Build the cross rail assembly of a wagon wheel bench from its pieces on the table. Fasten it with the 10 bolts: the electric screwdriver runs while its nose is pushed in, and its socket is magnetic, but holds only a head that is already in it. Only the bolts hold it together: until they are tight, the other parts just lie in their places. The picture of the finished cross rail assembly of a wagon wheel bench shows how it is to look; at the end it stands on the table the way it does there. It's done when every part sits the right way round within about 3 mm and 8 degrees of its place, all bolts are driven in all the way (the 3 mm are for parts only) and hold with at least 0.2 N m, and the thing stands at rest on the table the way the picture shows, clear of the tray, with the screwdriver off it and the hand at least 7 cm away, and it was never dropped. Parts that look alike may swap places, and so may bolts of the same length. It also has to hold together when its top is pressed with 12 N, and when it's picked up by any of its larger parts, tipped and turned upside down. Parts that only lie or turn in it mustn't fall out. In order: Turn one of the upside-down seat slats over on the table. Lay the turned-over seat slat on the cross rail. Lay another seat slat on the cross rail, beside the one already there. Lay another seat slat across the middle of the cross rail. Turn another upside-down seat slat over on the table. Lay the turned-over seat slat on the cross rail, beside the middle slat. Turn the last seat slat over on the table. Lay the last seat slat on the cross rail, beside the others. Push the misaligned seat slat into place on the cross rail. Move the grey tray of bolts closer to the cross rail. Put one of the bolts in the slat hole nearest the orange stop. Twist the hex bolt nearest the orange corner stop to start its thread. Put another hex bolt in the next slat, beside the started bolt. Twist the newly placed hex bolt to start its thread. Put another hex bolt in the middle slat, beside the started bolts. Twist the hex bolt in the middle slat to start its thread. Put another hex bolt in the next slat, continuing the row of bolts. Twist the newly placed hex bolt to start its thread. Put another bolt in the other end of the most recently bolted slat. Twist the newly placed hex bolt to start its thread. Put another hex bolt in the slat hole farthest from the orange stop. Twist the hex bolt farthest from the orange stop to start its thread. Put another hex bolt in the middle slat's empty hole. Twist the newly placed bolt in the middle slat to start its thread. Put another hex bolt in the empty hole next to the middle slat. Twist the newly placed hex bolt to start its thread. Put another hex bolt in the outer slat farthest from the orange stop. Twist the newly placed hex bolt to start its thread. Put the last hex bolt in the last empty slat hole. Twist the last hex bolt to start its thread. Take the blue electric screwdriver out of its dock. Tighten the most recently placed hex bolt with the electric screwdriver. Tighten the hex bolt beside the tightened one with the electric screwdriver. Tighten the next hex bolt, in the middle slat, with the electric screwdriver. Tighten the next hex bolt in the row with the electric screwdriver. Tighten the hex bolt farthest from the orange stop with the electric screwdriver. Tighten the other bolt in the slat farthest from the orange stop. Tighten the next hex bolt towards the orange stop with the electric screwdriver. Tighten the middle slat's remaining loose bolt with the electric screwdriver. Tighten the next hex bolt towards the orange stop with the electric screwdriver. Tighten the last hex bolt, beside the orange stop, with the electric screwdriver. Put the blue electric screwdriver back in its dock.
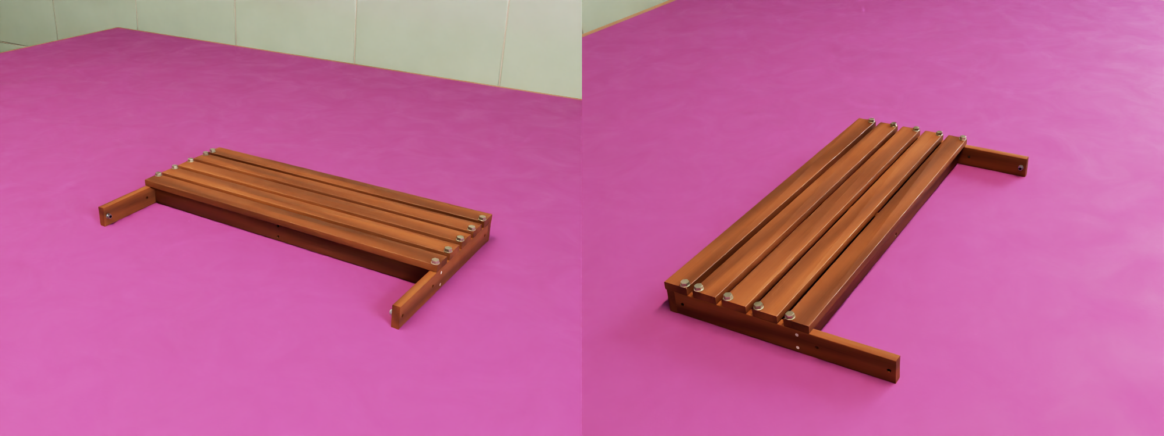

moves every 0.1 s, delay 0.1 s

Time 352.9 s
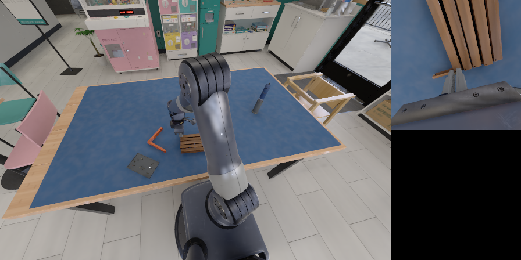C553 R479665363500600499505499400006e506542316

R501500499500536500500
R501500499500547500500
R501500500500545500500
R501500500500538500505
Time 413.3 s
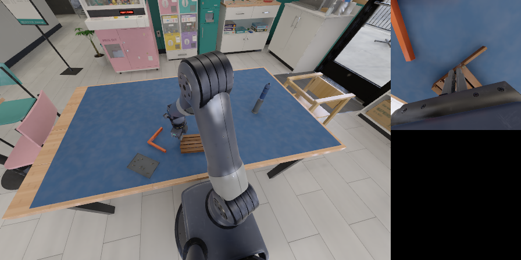C553 R479665357500600500547500588006e507540312

R501502499500556500500
R501502499500554500500
R501502499499554500500
R501502499499553501500
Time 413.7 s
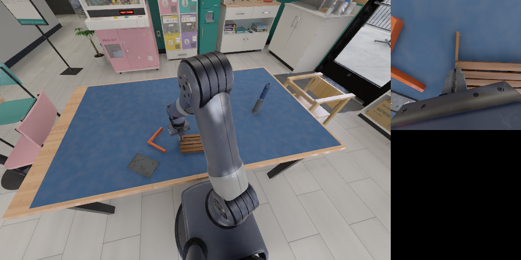C553 R479665357500600500597500525006e507540312

R501502499500554501500
R501502499500554500500
R501502499499554500500
R501502499499554500500
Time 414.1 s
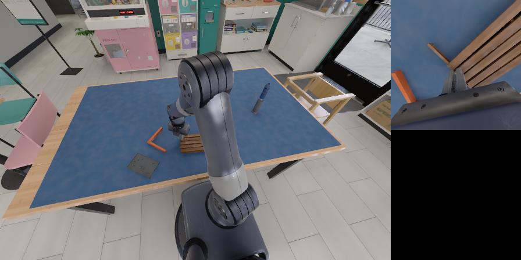C553 R479665357500600500585500447006e507540312

R501502499499555500500
R501502499500552500500
R501502499500544500500
R501502499500533501500
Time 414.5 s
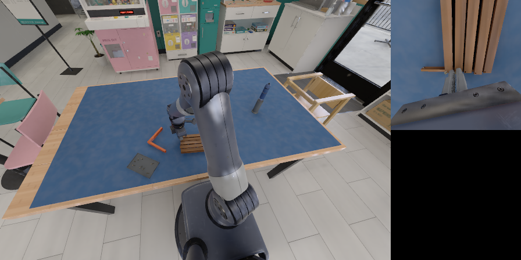C553 R479665357500600500525500403006e507540312

R501502499500518501500
R501502499500506500500
hold
hold
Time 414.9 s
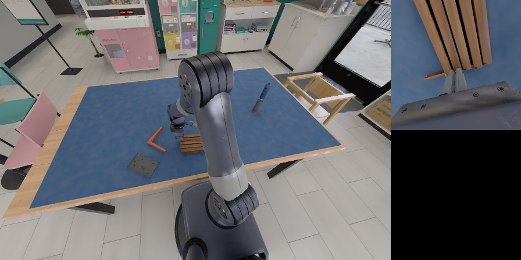C553 R479665357500600500509500400006e507540312

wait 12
R500501499
R500499499
R501498499
hold
